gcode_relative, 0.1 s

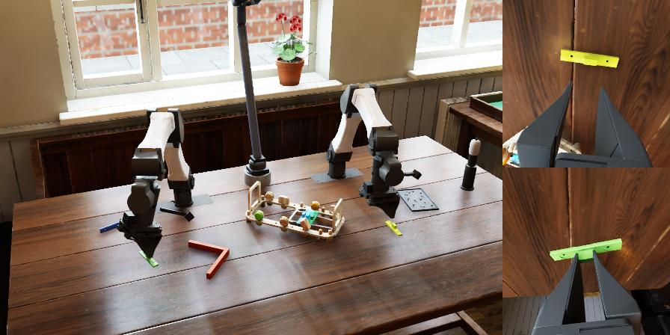R 457 -485 98, 11 -32 -94, 96 27 2, 17. L 457 273 63, 2 -1 -100, 99 -13 2, 34. Camera 1708 -642 952, -84 30 -44, 34 94 -1

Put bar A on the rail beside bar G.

T1 G91 G1 X8.4 Y20.7 Z0.6 A0.1 B0.0 C4.5 S15.4
T2 G91 G1 X1.3 Y6.6 Z-6.1 A0.1 B0.4 C1.0 S34.0
